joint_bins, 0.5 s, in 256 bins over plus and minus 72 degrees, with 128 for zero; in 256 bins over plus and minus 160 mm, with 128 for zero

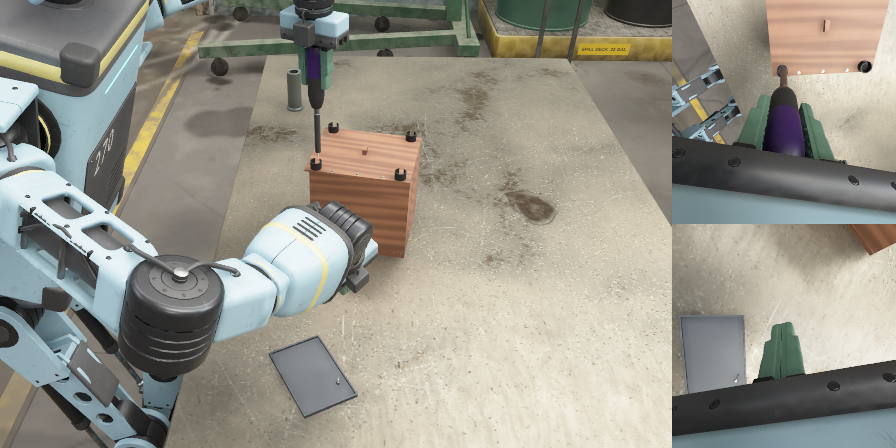R joints 96 41 -98 100 -87 52 -80, 478 -108 126, 2 46 -89, 71 62 33, 0. L joints 118 41 -80 112 -77 102 -46, 423 173 366, 1 0 -100, 89 -46 1, 30. Torso joints 471. Base. Camera 485 -937 881, -2 80 -60, 100 2 0

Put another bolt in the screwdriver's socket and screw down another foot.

132 126 117 125 114 140 78 1 127 128 128 127 128 128 127 1 129 128 128 128
